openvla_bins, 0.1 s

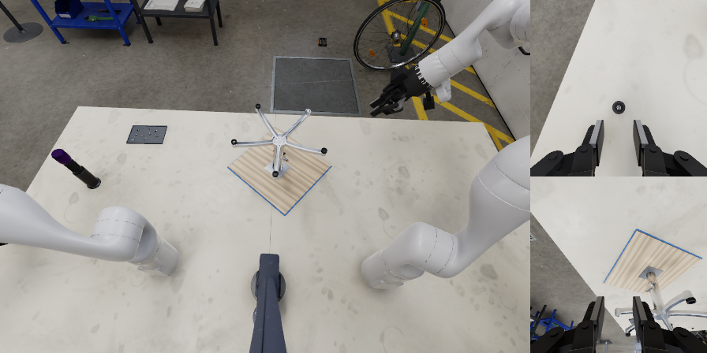R 335 -209 738, -47 31 83, -31 82 -48, 30. L -780 186 763, -10 2 99, 98 -18 11, 32. Camera 1570, 0 -51 -86

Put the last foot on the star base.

128 128 128 128 128 128 91 127 125 133 128 128 128 94
